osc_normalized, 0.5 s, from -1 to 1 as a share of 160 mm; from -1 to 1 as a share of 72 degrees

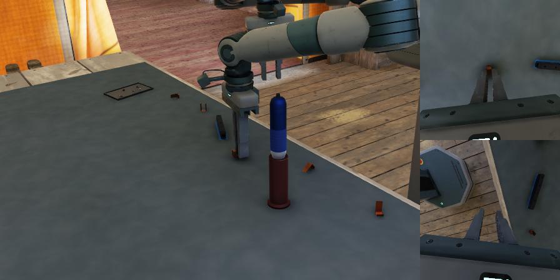R 440 -232 131, -1 1 -100, 90 -43 -1, 30. L 652 -70 17, 0 0 -100, -21 -98 0, 11. Base. Camera 1250 876 573, -43 -80 -42, -86 50 -6

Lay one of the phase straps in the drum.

[0.484, 0.011, 0.215, 0.177, 0.140, -0.174, 0.54, -0.068, -0.060, 0.388, -0.148, -0.116, -0.201, 0.86, 0.000, 0.000, 0.000]
